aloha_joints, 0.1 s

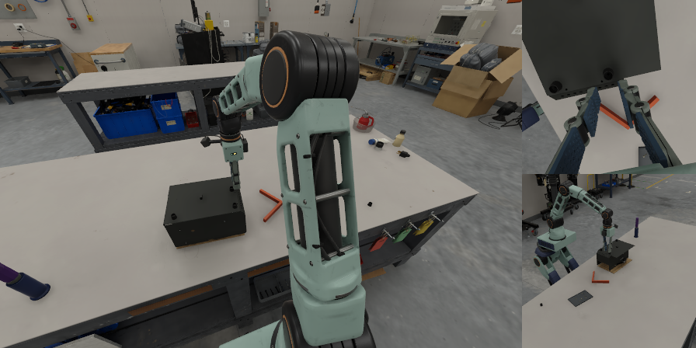R joints 10 27 17 93 -9 60 -76, 541 23 201, 0 0 -100, 100 -7 0, 29. Torso joints 305. Base. Camera 0 108 691, 72 -25 -65, -32 -95 0
[0.178, 0.479, 0.300, 1.631, -0.160, 1.054, -1.333, 0.21, 0.305, 0.000, 0.000, 0.000]

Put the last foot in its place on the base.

[0.246, 0.448, 0.263, 1.671, -0.133, 1.039, -1.320, 0.21, 0.305, 0.000, 0.000, 0.000]
